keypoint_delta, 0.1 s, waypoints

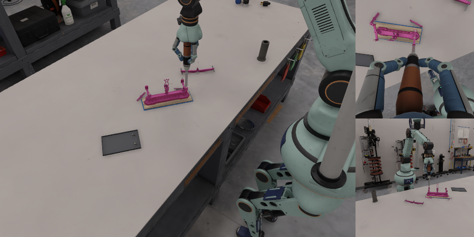R 40 605 901, -1 100 -1, 99 1 -13, 23, tips 0 -26 145, 15 7 144, -14 7 144. Base. Camera 836, 0 73 69, 100 1 0

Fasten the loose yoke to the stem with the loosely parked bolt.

R500500501515500491485500509t500531482i478477480m518481485 B500500500
